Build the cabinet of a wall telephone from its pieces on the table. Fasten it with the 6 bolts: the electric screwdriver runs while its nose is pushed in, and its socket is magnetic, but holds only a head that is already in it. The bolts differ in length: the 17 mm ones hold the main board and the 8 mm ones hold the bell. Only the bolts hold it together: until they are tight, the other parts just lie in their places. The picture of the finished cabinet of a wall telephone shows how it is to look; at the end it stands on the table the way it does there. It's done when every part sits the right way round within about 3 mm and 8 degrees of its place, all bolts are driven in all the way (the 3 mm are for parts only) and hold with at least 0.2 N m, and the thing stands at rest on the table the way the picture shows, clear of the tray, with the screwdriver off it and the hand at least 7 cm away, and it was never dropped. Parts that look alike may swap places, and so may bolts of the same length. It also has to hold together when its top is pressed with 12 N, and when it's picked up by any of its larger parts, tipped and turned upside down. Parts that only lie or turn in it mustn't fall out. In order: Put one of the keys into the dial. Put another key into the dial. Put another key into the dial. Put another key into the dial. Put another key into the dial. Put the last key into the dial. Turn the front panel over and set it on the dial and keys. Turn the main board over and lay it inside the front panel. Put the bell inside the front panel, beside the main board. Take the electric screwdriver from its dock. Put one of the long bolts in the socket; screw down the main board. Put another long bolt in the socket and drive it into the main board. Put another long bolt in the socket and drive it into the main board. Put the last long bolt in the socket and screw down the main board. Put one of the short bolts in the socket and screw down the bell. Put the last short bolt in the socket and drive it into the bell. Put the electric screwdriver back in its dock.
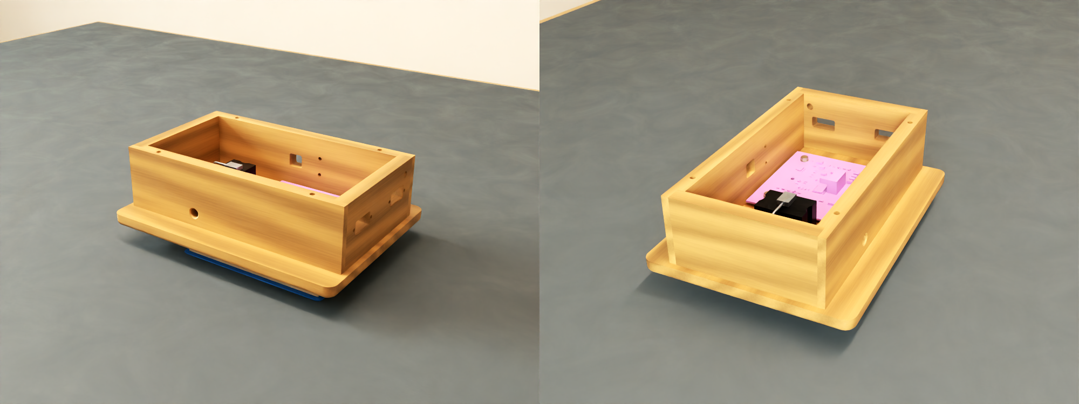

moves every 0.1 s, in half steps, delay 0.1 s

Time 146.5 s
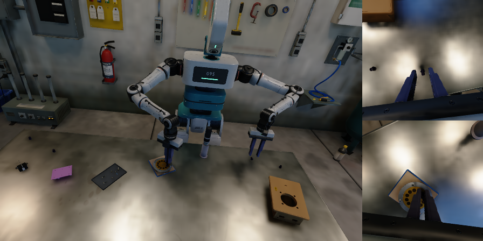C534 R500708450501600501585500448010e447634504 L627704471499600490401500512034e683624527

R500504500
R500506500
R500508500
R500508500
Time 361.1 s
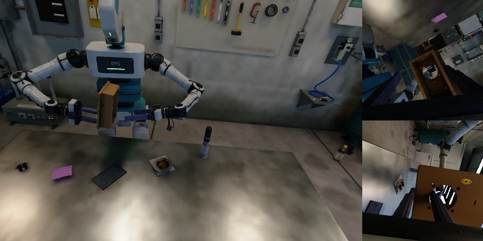C534 R414659474599511498511401499043e287639520 L444649475401514507489476403128e535640541

R514500503e510528505 L469464501544492539500e474560514
L464472499534494531500e468564513
L461484501520496516500e469550508
L467492504
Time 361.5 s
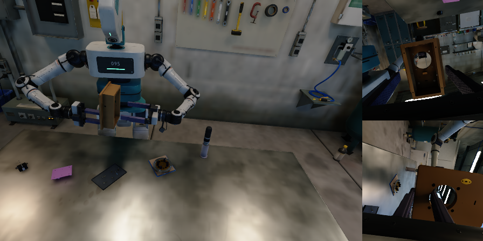C534 R416660474600509497509400499043e289643520 L437643475400492503497500400128e530650543

L483498504
hold
L500500500
R500496500499500498500
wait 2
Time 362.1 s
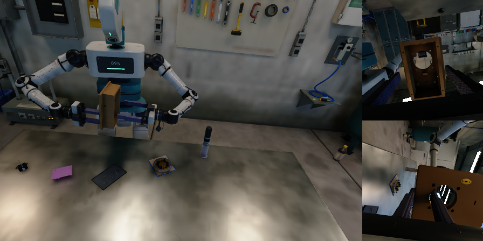C534 R416659474600508498508400499043e289642520 L434643475400491503497501400128e528653543

hold
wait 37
L492496498501500502500
L479492492500500504500
L471492492
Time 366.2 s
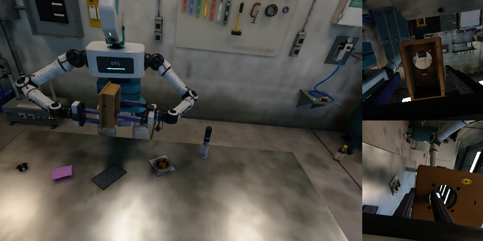C534 R416659474600508498508400499043e289642521 L433642475401490503497501400128e528653543

L472494497
L473496503
L473498503
L473498503
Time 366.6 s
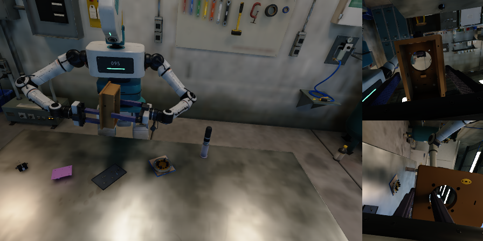C534 R416659474600508498508400499043e289642520 L426641474401489503497501400128e524655540

L475496502
L482496502
L490498499
hold
